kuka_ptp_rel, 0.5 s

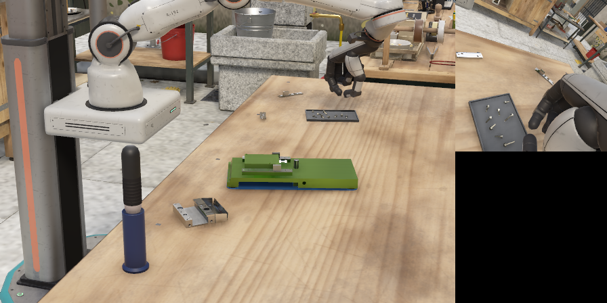R joints -15 60 44 -109 -121 93, 655 264 816, 1 1 -100, -79 62 0, 1, tips 24 50 154, 26 83 157, 9 62 105, -14 57 94, -30 55 84. Torso joints 412. Base. Camera 960 -1852 1415, -28 90 -34, 96 30 0

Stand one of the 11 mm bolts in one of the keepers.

PTP_REL {A1 0.31, A2 -0.68, A3 2.77, A4 -1.64, A5 0.94, A6 -3.67}
GRIP(0.6)
